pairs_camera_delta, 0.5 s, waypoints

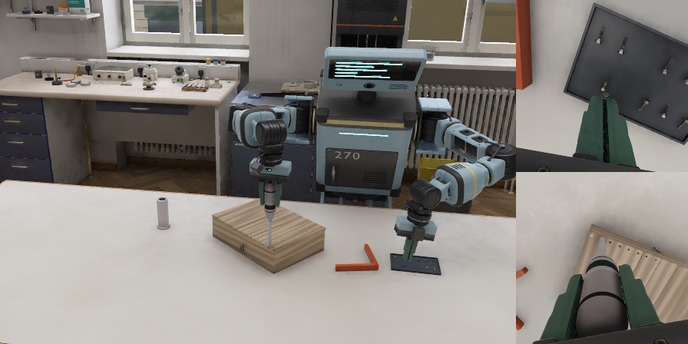R 35 84 1569, -1 93 37, -97 -10 23, 33. L 456 258 1652, -15 93 34, 99 15 2, 2. Base. Camera 1643, 1 -93 -37

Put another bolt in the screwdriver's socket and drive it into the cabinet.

R: position x=-1 y=+5 z=+3 rotation rx=-0.1 ry=-0.7 rz=-0.3 grip=-33 | L: position x=-120 y=-40 z=+10 rotation rx=+17.7 ry=-31.8 rz=+12.1 grip=-2 | base forward=+0 left=+0 turn_left=+0.0
